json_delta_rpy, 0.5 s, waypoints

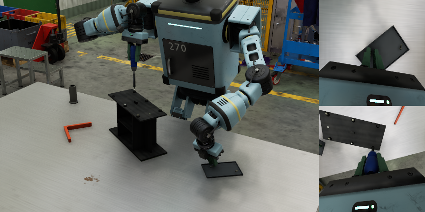R 340 -146 355, 14 -1 -99, -7 -100 0, 29. L 459 312 27, -43 9 -90, 20 98 0, 10. Base. Camera 1841 858 966, -78 -45 -42, -50 86 1

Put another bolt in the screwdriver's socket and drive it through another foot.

{"right": {"position": {"x": 0.1, "y": -0.2, "z": -1.2}, "grip": 0.00}, "left": {"position": {"x": -0.1, "y": 0.0, "z": 0.1}}, "base": {"forward": -0.1, "left": -0.1, "turn_left": 0.0}}
